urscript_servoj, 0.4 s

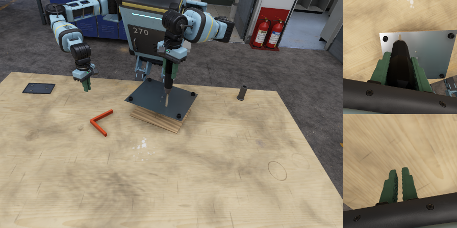R joints 112 36 -100 93 -93 79 -25, 533 -189 114, 0 0 -100, 99 -13 0, 9. L joints 127 33 -84 72 96 -106 14, 590 246 342, -1 0 -100, -42 -91 0, 33. Torso joints 427. Base. Camera 1400 411 837, -75 -13 -65, -25 96 10
servoj([1.9534, 0.6352, -1.7410, 1.6226, -1.6179, 1.3714, -0.4421]) # right
rq_move(233) # right
servoj([2.2137, 0.5841, -1.4697, 1.2505, 1.6766, -1.8422, 0.2524]) # left
rq_move(178) # left
set_torso([0.427])
set_base([0.000, 0.000, 0.0000])

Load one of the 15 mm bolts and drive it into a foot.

servoj([1.9552, 0.8341, -1.7862, 1.6269, -1.6156, 1.3167, -0.6913]) # right
rq_move(232) # right
servoj([2.2232, 0.5830, -1.4665, 1.2498, 1.6784, -1.8496, 0.2542]) # left
rq_move(255) # left
set_torso([0.425])
